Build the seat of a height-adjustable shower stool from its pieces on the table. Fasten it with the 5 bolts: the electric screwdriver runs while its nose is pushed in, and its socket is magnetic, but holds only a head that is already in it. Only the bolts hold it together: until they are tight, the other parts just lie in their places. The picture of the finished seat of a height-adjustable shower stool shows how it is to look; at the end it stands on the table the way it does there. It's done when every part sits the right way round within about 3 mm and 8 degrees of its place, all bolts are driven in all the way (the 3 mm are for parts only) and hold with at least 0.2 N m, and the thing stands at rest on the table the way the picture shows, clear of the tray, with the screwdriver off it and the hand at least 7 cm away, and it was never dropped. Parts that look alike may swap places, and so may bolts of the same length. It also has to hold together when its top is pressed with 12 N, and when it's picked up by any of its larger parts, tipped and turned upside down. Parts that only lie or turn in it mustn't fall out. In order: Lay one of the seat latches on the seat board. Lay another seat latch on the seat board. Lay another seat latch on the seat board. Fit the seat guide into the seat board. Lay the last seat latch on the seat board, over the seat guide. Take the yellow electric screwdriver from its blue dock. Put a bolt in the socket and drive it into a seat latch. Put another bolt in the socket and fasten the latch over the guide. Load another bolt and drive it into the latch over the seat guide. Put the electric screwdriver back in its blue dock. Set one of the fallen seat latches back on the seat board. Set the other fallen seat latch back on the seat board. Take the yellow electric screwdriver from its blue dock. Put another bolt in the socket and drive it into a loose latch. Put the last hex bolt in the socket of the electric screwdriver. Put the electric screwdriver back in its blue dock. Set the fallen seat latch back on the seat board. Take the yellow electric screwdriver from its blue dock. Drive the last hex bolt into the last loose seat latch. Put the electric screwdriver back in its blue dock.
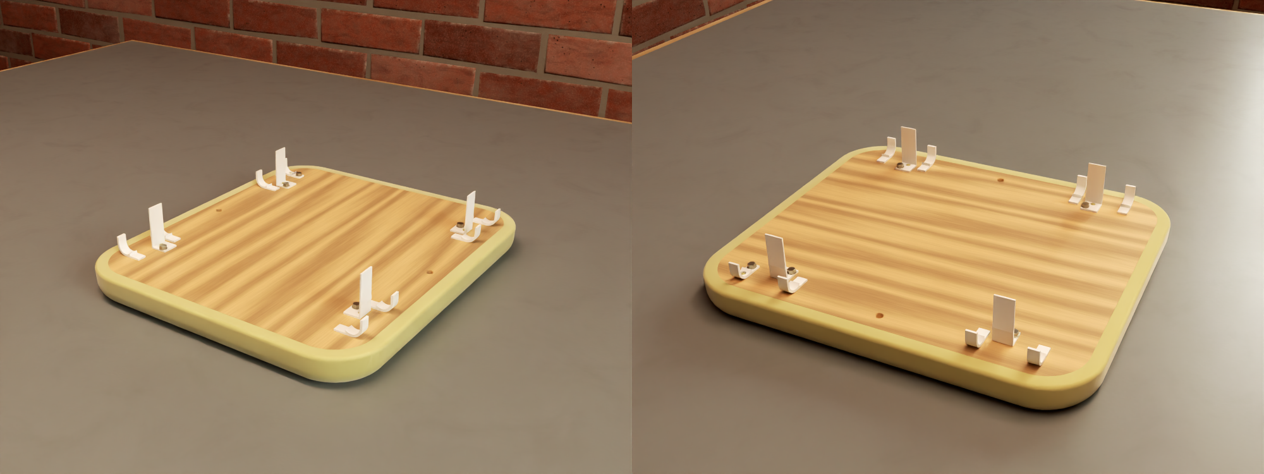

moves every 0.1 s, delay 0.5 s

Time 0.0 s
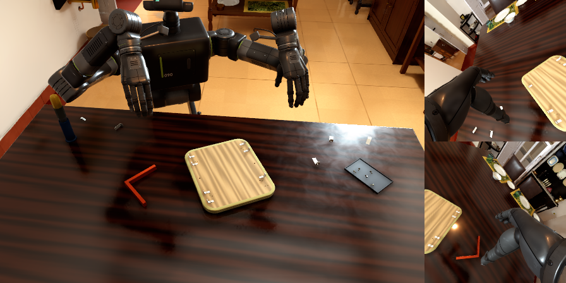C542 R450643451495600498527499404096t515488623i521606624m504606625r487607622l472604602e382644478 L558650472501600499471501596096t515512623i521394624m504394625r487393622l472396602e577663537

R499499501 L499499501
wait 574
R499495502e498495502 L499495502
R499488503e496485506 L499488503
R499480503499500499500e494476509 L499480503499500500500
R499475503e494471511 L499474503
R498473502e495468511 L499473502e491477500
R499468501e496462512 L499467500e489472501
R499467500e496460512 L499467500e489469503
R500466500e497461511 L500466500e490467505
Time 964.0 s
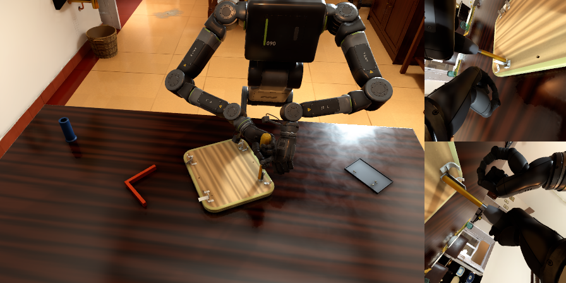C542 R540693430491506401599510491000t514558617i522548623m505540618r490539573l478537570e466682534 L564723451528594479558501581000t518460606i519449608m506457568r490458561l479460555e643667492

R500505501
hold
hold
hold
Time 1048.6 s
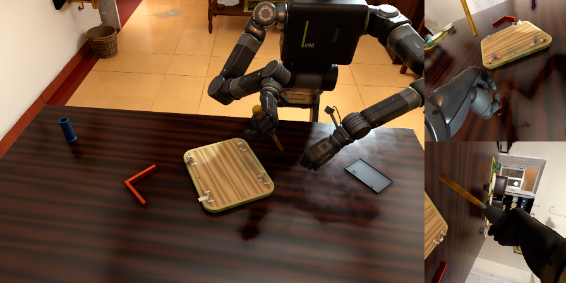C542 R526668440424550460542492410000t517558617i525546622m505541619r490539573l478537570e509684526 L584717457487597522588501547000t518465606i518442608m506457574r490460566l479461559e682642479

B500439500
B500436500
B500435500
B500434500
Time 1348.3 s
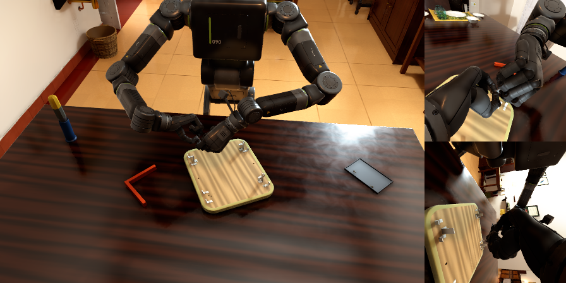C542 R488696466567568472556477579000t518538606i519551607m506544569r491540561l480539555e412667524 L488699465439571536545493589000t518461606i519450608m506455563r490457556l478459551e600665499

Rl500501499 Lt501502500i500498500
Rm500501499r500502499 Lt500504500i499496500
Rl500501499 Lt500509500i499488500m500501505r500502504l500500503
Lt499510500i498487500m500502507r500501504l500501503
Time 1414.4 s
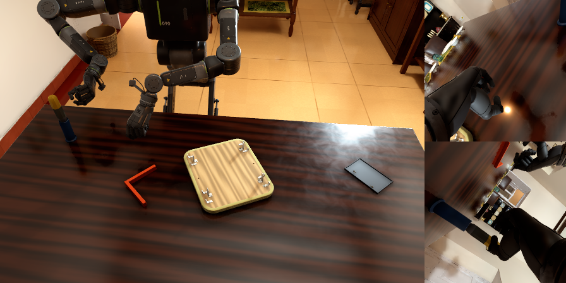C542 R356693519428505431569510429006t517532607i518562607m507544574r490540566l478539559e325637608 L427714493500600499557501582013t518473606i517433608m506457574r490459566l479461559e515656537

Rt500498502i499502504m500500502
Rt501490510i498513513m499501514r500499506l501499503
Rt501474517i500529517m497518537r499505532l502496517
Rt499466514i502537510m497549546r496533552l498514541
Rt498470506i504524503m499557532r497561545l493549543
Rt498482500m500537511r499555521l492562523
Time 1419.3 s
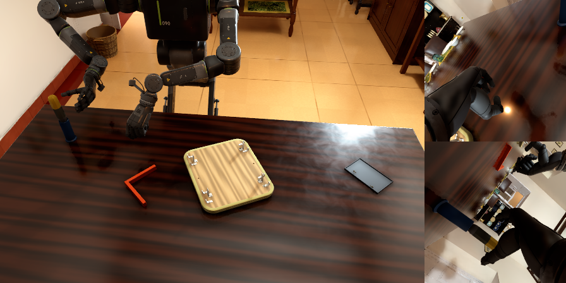C542 R356694520429505430570511430096t515488623i521606624m504607625r488607622l471604603e325637609 L427714493500600499557501582013t518473606i517433608m506457574r490459566l479461559e515656537

R476501477
R478501479
R482501482
R486500486
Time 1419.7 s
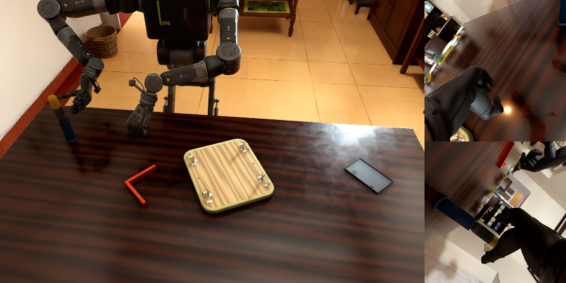C542 R351695516429504430570511430096t515491624i521602625m504603625r488604622l472602604e325637608 L427714493500600499557501582013t518473606i517433608m506457574r490459566l479461559e515656537

R489500490
R493500494
hold
R500498500
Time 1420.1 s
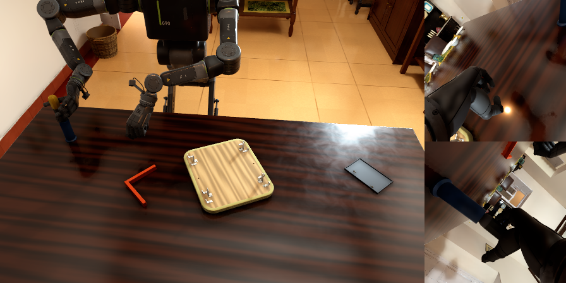C542 R340696506429504430570512430094t515492624i521601625m504601625r488602622l472601604e325636607 L427714493500600499557501582013t518473606i517433608m506457574r490459566l479461559e515656537

hold
R501498501
hold
hold
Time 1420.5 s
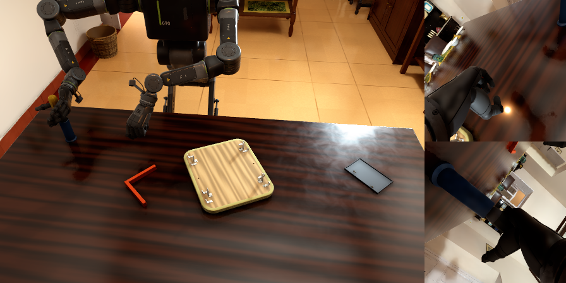C542 R335697501429504430570512430094t515492624i521601625m504601625r488602622l472601604e325637605 L427714493500600499557501582013t518473606i517433608m506457574r490459566l479461559e515656537

hold
Rl501499500
Ri501501500r500499500
Rt500498500i501502500m501501500r499483500l501494503
Rt500497499i502503499m501503500r500453487l503470505
Rt500496499i502503499m502504500r502445462l506444488
Rm502504500r503462449l506447460
Rm501502500r502486462l504474453
Rl501496473
Rr500501491l499503486
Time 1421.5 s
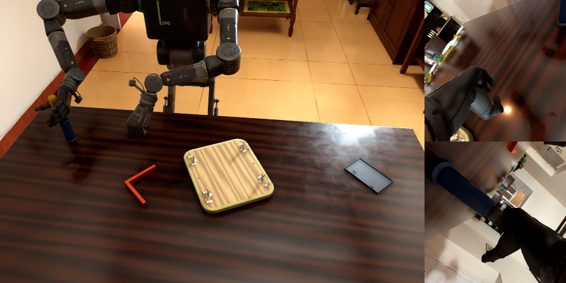C542 R335697500429505430570512430096t515492624i522603625m504602625r488597622l473599605e325637605 L427714493500600499557501582013t518473606i517433608m506457574r490459566l479461559e515656537

Rr500502491l500504487
Rt500501501i501500500m500499500r500502490l500504486
R502494501t500506502i500495500m500494500r500501492l500503488
R502488501t500512502i500491500m500488500l500502489
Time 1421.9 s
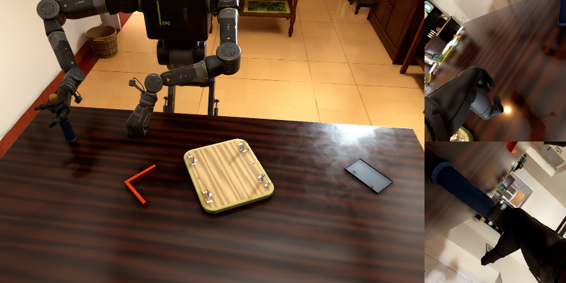C542 R334697500429505430570512430096t515488623i523603625m506606625r490540575l479537572e325637605 L427714493500600499557501582013t518473606i517433608m506457574r490459566l479461559e515656537

R502480501t500514501i500493499m500488500
R501475501i500495498m500488500
R501471501i500493499m500488500
R500468500t500504499i500489500m500488500
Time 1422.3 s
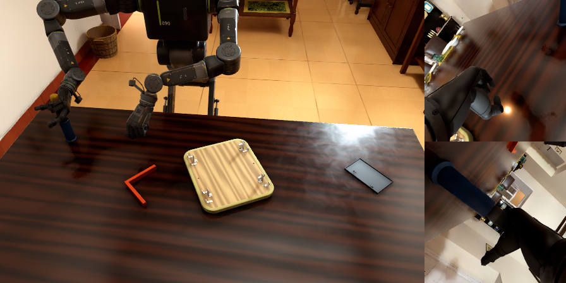C542 R334697500429504430570512430096t515488623i524602626m506605625r490539573l479537571e325637605 L427714493500600499557501582013t518473606i517433608m506457574r490459566l479461559e515656537

R499467501t500510500i500488500m500488500e497489513
R500466502t500511500i500488500m500488500
R501465501t500510500i500488500m500488500
R501466501t500510500i500488500m500494500
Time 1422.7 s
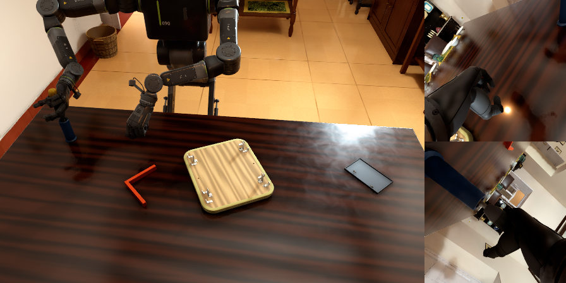C542 R335690500429504430570512430072t515504625i523591625m506590625r490539573l478536571e325635608 L427714493500600499557501582013t518473606i517433608m506457574r490459566l479461559e515656537

R501470500t500510500i500490500m500494500
R501476501t500511500i500495500m500494500
R501485501t500502499m500498499
R501493501500500500500t501513496i499492498m500492497l501503489
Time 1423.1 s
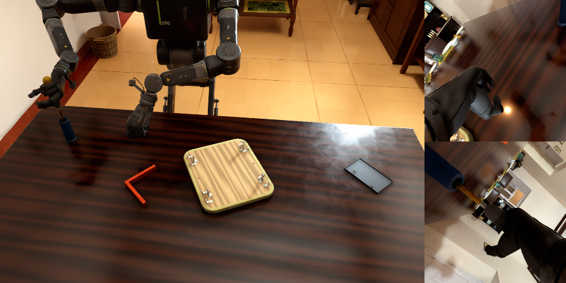C542 R334676501429504430570512430046t515513625i523576625m506574626r490539573l478536571e323631613 L427714493500600499557501582013t518473606i517433608m506457574r490459566l479461559e515656537

Rt503526491i498485496m499486495
Rt504535486i498481493m499482493
Rt502521491i499488495m499490495r500502493
Rt502514493i498489495m500494497
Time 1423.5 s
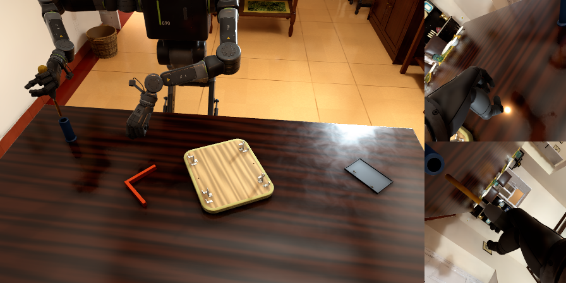C542 R334665501429504430570512430024t515526625i523565625m506565626r490539573l478536571e323629618 L427714493500600499557501582013t518473606i517433608m506457574r490459566l479461559e515656537

Rt501509495i498491496m500497499
Rt501509496i498489496m500495499
Rt502513494i498486495m500493498
Rt502515493i498485495m500492497
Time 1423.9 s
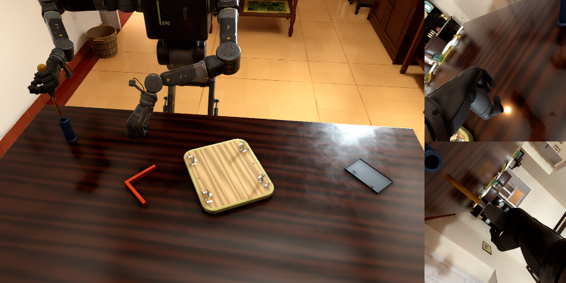C542 R334665500429503430570512430000t517548618i523554623m505551620r490538573l479537571e323629618 L427714493500600499557501582013t518473606i517433608m506457574r490459566l479461559e515656537

Ri498484494
Rt501512495i497486495m499494498
Rt501516492i495485494m499492496
Rt503522487i494482492m499489494
Rt503523486i495480491
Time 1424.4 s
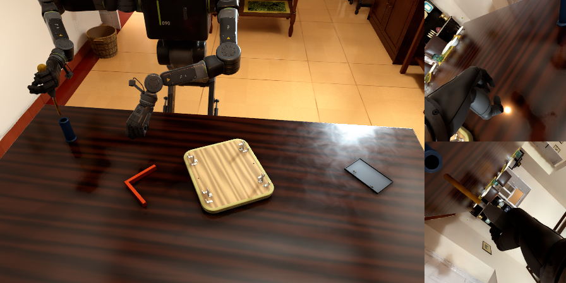C542 R334665500429503430570512430000t517548618i523554624m506549621r490539573l479537571e323629618 L427714493500600499557501582013t518473606i517433608m506457574r490459566l479461559e515656537

Rt503525485i495479490m498488493
Rm499490494
Ri494478490m499492496
Rt504523485
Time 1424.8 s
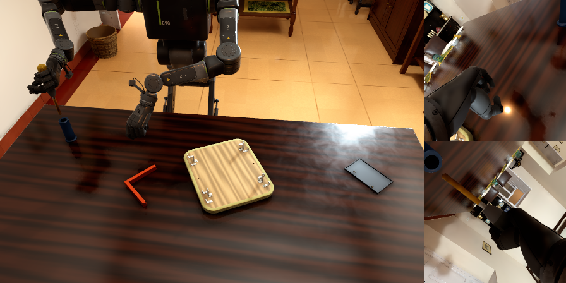C542 R334665500429503430570512430000t517548619i524553625m506547621r490538573l479536571e323629618 L427714493500600499557501582013t518473606i517433608m506457574r490459566l479461559e515656537

Rt504524485i494477489
Rm499494497
Rt504525485
Ri493477489m499493496
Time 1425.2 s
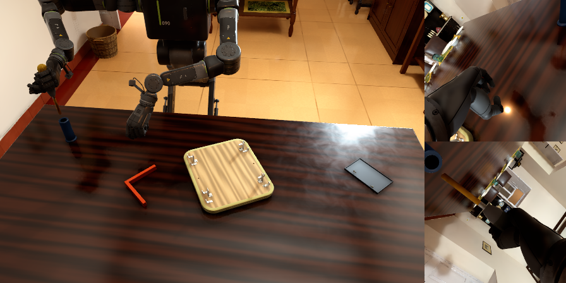C542 R334665500429503430570512430000t516551618i523553625m505540618r490538573l479536570e323629618 L427714493500600499557501582013t518473606i517433608m506457574r490459566l479461559e515656537

Rt504525484
Rt504526484
Ri492476488
Rt505526483
Rt505526483i492476488m499492495
hold
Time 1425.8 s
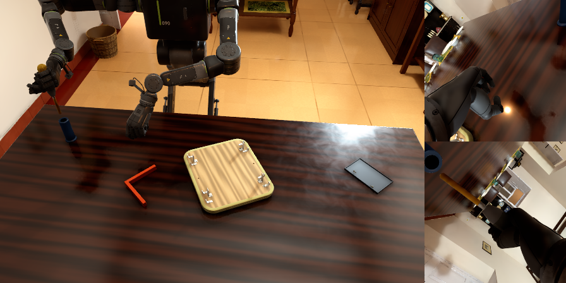C542 R334665500429503430570512430000t516551619i525552626m505540619r490538573l478536570e323629618 L427714493500600499557501582013t518473606i517433608m506457574r490459566l479461559e515656537

Rt505526483
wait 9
Rt506527482
hold
hold
hold
Ri492476488
hold
hold
Ri492475487
hold
hold
Rt507527482
Ri492476488
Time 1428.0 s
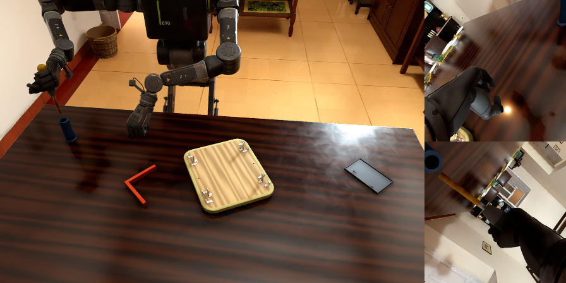C542 R334665500429503430570512430000t516552619i525551626m505539619r490538573l478536570e323629618 L427714493500600499557501582013t518473606i517433608m506457574r490459566l479461559e515656537

hold
hold
hold
hold
Ri491475487
hold
hold
hold
hold
hold
hold
hold
Rt508527482
hold
hold
hold
hold
hold
hold
Rt508527481
hold
hold
hold
hold
hold
hold
hold
Ri491475487
hold
Rt509527482
hold
hold
hold
hold
hold
hold
hold
Rt509527481
Ri491474486
hold
hold
hold
hold
hold
Rt510528481
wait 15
Rt511528480
hold
hold
Ri491475486
hold
hold
hold
hold
hold
hold
hold
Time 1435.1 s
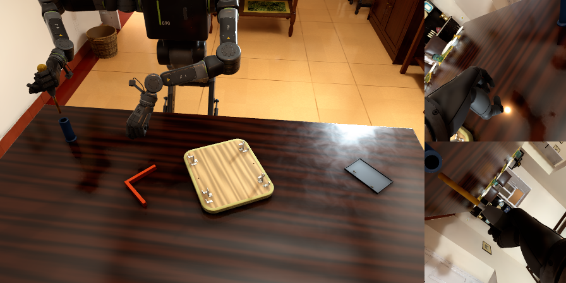C542 R334665500429503430570512430000t516552619i525551626m505539619r490538573l478536570e323629618 L427714493500600499557501582013t518473606i517433608m506457574r490459566l479461559e515656537

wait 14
Rt512529479
hold
hold
hold
hold
hold
hold
Ri491474486
hold
hold
hold
hold
Ri491473485
hold
hold
hold
hold
hold
hold
B502505500
B506513500
B511522500
Rt513529479 B516531500
B520540500
B523546500
R501498500 B526552500
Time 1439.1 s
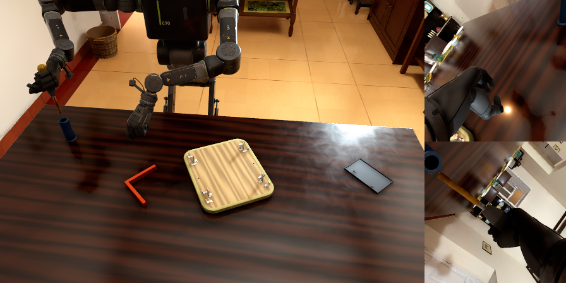C542 R334665500429503430570511429000t516552619i524550626m505539619r490538573l478536570e323629618 L427714492500600499557501582013t518473606i517433608m506457574r490459566l479461559e516656537

B528556499
B530559499
B530560500
B531561500
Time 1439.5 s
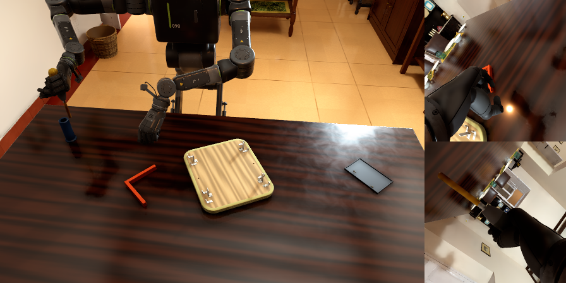C542 R349665491429503430570512430000t516552619i524550626m505539619r490538573l478536570e335629610 L442714483500600499557501582013t518473606i517433608m506457574r490459566l479461559e529656529

B530560500
B529557500
B526552500
B523546499
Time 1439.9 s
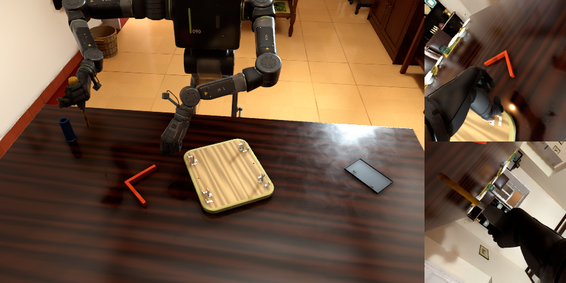C542 R372665477429503430570512430000t516552619i524550626m505539619r490538573l478536570e358629596 L465714469500600499557501582013t518473606i517433608m506457574r490459566l479461559e550656515

B519539499
B516532500
B512524500
B507514500
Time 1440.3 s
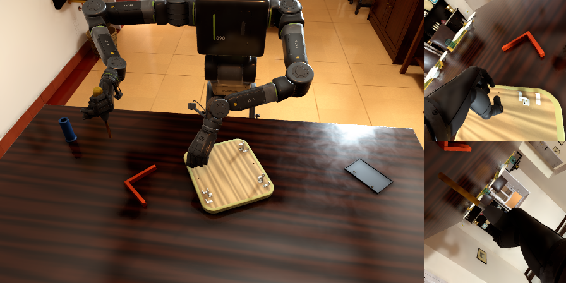C542 R397665461429503430570512429000t516552619i524550626m505539619r490538573l478536570e382629581 L489714453500600499557501582013t518473606i517433608m506457574r490459566l479461559e575656499

hold
hold
Rt513529478
hold
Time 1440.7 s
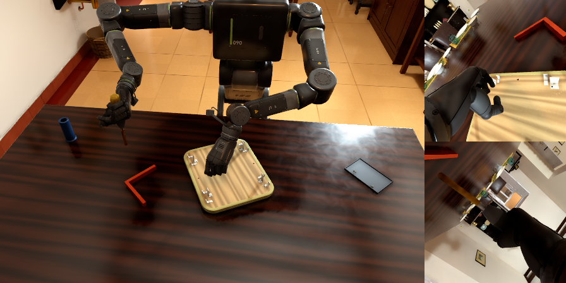C542 R411665452429503430570512429000t516552619i524550626m505539619r490538573l478536570e399629571 L504714444500600499557501582013t518473606i517433608m506457574r490459566l479461559e591656489

hold
hold
hold
hold
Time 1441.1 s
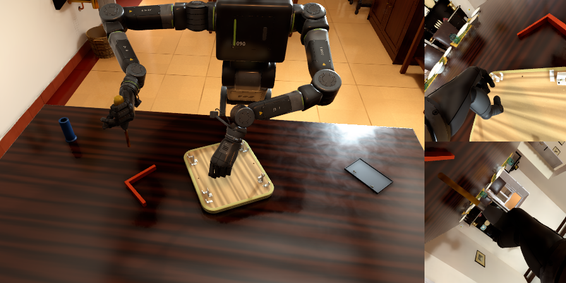C542 R413665451428503430570512429000t516552619i524550626m505539619r490538573l478536570e402629569 L506714443500600499557501582013t518473606i517433608m506457574r490459566l479461559e595656487

hold
hold
R502498501500500500500
hold
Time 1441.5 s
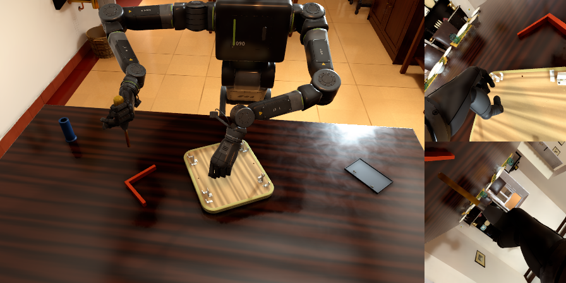C542 R413665450429503430570512429000t516552619i524550626m505539619r490538573l478536570e402629568 L506714442500600499557501582013t518473606i517433608m506457574r490459566l479461559e595656487

hold
R501498501
hold
hold
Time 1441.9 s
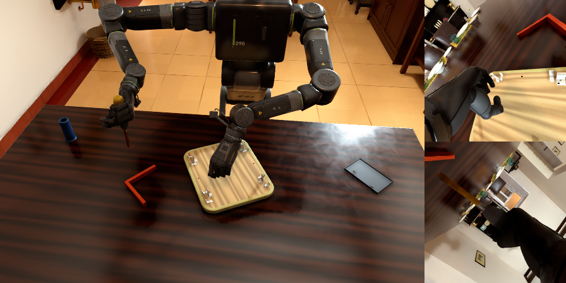C542 R413665451429503430570512429000t516552619i524550626m505539619r490538573l478536570e402629568 L506714443500600499557501582013t518473606i517433608m506457574r490459566l479461559e595656487

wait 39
Rt513529479
hold
hold
hold
hold
hold
hold
R504498501t513527480i492474486m499494496 L504499501i500501500
R516498502501502497500t513525483i492476487m499495497 L517499500502499501500
R530499503502504494500t513523485i493477488m500496498 L532500499503499502500t500499500i500501499
R543498503503505492500t513522486m500497498 L545501498504498503500i500501500
R549498502503506490500t513521487i493478489m500497499 L550502499505498503500i500501500
R550499503504506489500t513520488i493479490m500498499 L552501499505498502500e543495508
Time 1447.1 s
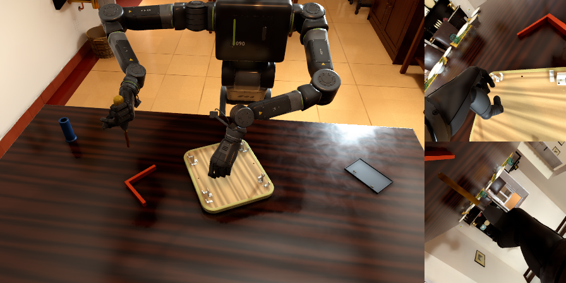C542 R413665451429503430570512429000t516552619i524550626m505539619r490538573l478536570e402629568 L506714443500600499557501582013t518473606i517433608m506457574r490459566l479461559e595656487

R549500504504507490500t512519488 L551500499505498502500
R548499504503507490500t512519489e515492456 L551500499504498502500t500499500
R549500504503507490500t511518489i492478489 L552501500504498502500t499500500
R549498503503506490500 L553502500504498502500t500498499i501503499m500500499
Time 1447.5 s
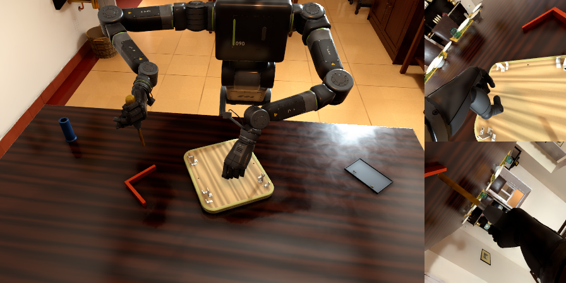C542 R426665451425511434567508426000t516552619i524551626m505539619r490538573l478536570e403629562 L520715442497600503555499583011t518472606i517434608m506457574r490459566l479461559e606656488

R550499504504506489500m500498499 L553502500503498502500t500495498i501506498m500500497r500500497l500500497e536492519
R549500505504507489500i493480491 L552503500503498502500t501492497i501508496m500500497l501500497
R548500505503507490500 L553502499502498502500t501495499i501505499m500500497r500500497l501499497
R547501505503506491500t511517490i493479490e534502461 L552503500502498502500t500503502i499496502m500500502r500500502l500500502
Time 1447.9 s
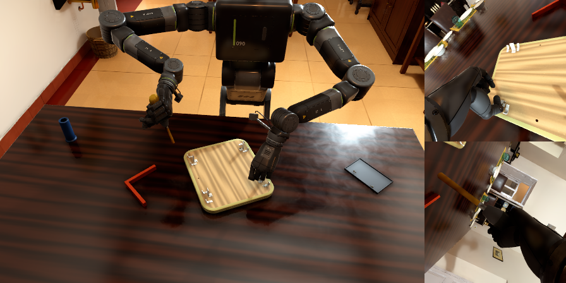C542 R446667453422525442560501420000t517552619i526551626m505539619r490538573l478536570e408627546 L541716441494599509553495585011t518471606i517435608m506457574r490459566l479461559e624655492

R543498504503505491500t511517490i492478490 L550501501501498501500i499495503m500500502r500500502l500500502
R534498503502504493500 L551501500500498501500m500500502
R521499502502503495500i493479490 L551502499500498500500m500500502r500500502l500500501
R510499501501502497500m500499499 L551502498500498500500
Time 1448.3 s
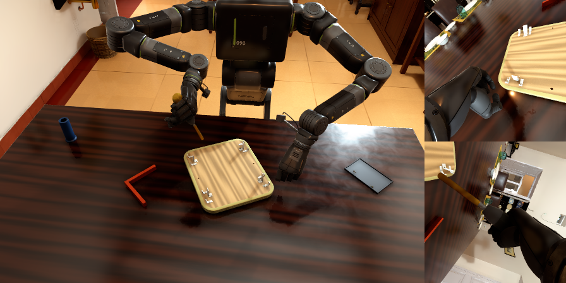C542 R467668455422539451552497415000t517552619i526551626m505539620r490538573l478536570e418625527 L563717441491599513551493586001t518465604i519441605m506457571r490459563l479461557e640652500

L549501499499498500500t500499500i500501500e518492518
L551501500498498499500
L550501500498499499500
L551501500498499498500
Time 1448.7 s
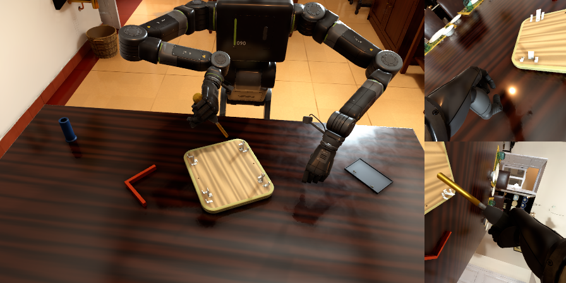C542 R484669456424549458546494411000t516552619i524551626m505539619r490538573l478536570e431626513 L585718441488598514548493587007t518469606i518437608m506457573r490459565l479460558e652650509

L551502500497499498500
L550502500497499498500t500499500
L550501501497499497500
L550500502496499496500t500498499i500503499m500500499r500500499
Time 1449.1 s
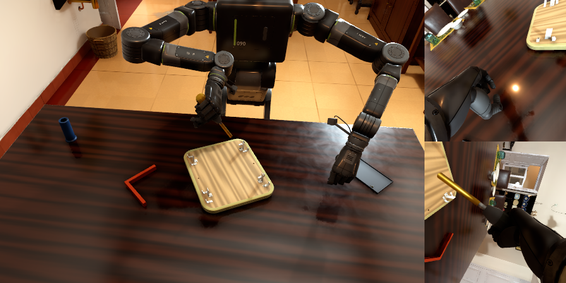C542 R485669456424550459544494410000t516552619i525551626m505539619r490538573l478536570e434627511 L607719440489599512546494589006t518469606i518438608m506457574r490460566l479461559e660648518

L550500503495499496500t500495498i501506498m500500497r500500497l500500498
R499498502 L548499502495499496500t501492496i502509496m500500497e506495510
L546499501496500495500t500501501i500499501m500500502r500500501l500500501
L533499500497500496500m500500502
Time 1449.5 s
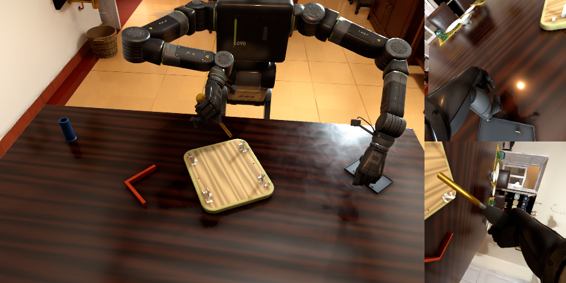C542 R485669456424550459544494411000t516552619i525551626m505539619r490538573l478536570e434627511 L629720439491599508544497590006t518468606i518438608m506457574r490460566l479461559e665647525

L522500500498500498500i499495502m500500502
L510499500
L502499501499500499500
hold
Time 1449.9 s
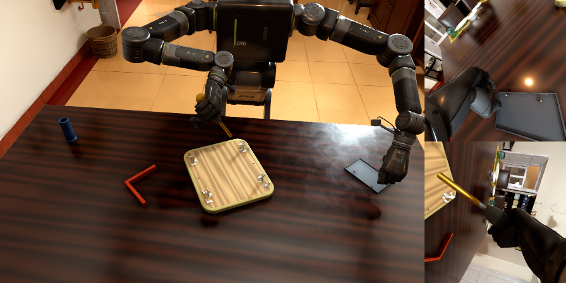C542 R485669456424550459544494411000t516552619i525551626m505539619r490538573l478536570e434627511 L650721440497600502543500590000t518462604i519445605m507457571r490460564l479461557e668645530

hold
hold
hold
hold
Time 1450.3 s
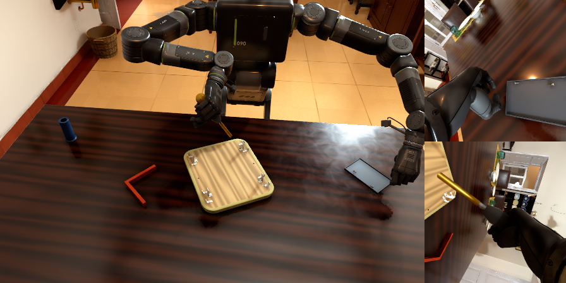C542 R485669456424550459544494411000t516552619i525551626m505539619r490538573l478536570e434627511 L659721439499600499543501590003t518467606i518439608m507457574r490459566l479461559e668646531

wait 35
L497499503500501500500
L489502509499505501500
L481505515497510502500
L475507521496514503500
L473509525496515503500
L472509525496515503500t500499500
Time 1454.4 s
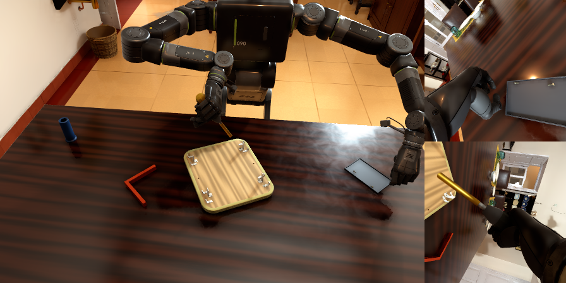C542 R485669456424550459544494411000t516552619i525551626m505539619r490538573l478536570e434627511 L658721439500600499543501590003t518467606i518439608m507457574r490459566l479461559e668645532

L474508522496514503500
L481505516497511502500
L488503510498507502500
L494501505499504501500
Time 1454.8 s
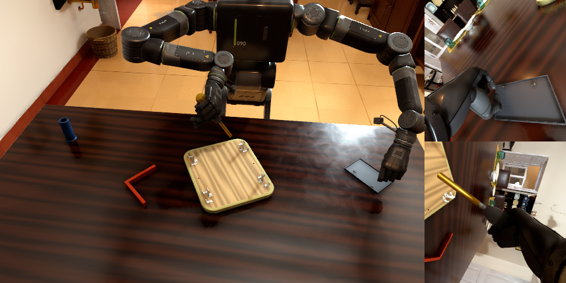C542 R485669456424550459544494411000t516552619i525551626m505539619r490538573l478536570e434627511 L650724446496600495557506582003t518467606i518439608m507457574r490459566l479461560e670646535

hold
hold
hold
hold
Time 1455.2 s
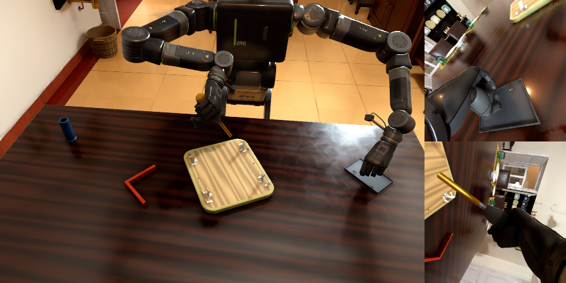C542 R485669456424550459544494411000t516552619i525551626m505539619r490538573l478536570e434627511 L641728453492599491570512570003t518466606i518439608m507457574r490459566l479461560e671647539

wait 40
L499499501
L494500506
L488502513
L487505514500501500500
L489507511
L493509507
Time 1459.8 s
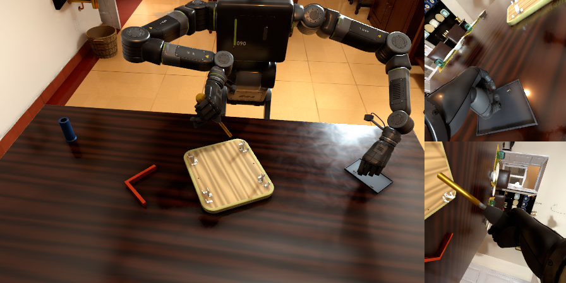C542 R485669456424550459544494411000t516552619i525551626m505539619r490538573l478536570e434627511 L640728454491599491572513568002t518466606i518439608m507457574r490459566l479461560e671647539

L497509504
L499507502
hold
hold
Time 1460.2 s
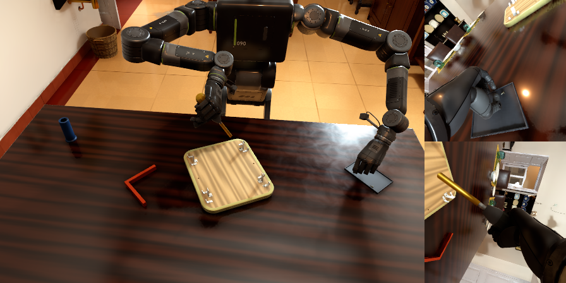C542 R485669456424550459544494411000t516552619i525551626m505539619r490538573l478536570e434627511 L637730458491599491572513568002t518466606i518439608m507457574r490459566l479461560e672646541

hold
hold
hold
L500498501
